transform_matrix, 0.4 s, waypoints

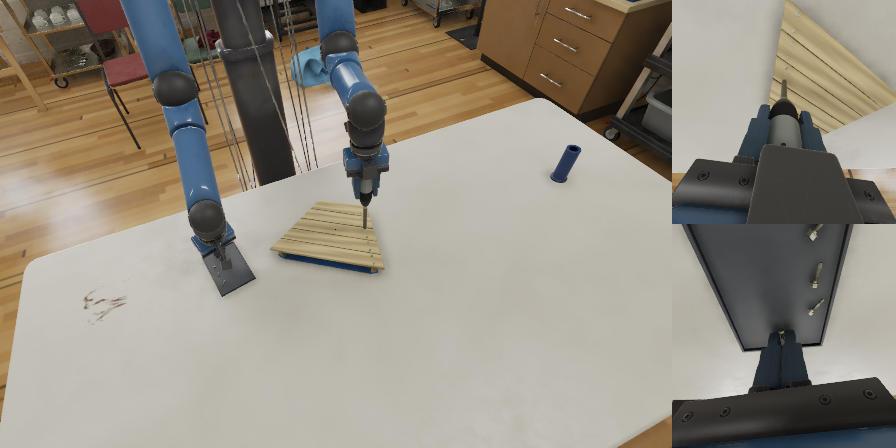R 403 -272 19, -34 -10 -94, 31 -95 0, 5. L 518 118 187, -1 0 -100, -22 -98 0, 33. Base. Camera 1102 -160 832, -61 20 -76, 38 92 -6
right matrix: 0.890 0.307 -0.339 0.403 0.288 -0.952 -0.105 -0.272 -0.355 -0.004 -0.935 0.019; gripper: 0.005
left matrix: 0.976 -0.218 -0.006 0.518 -0.218 -0.976 -0.001 0.118 -0.006 0.003 -1.000 0.187; gripper: 0.033
base: 0.000 0.000 0.000

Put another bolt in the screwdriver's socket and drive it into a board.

right matrix: 0.950 0.312 -0.007 0.407 0.312 -0.950 -0.004 -0.271 -0.007 0.002 -1.000 0.014; gripper: 0.008
left matrix: 0.976 -0.219 -0.006 0.517 -0.219 -0.976 0.000 0.118 -0.005 0.002 -1.000 0.188; gripper: 0.000
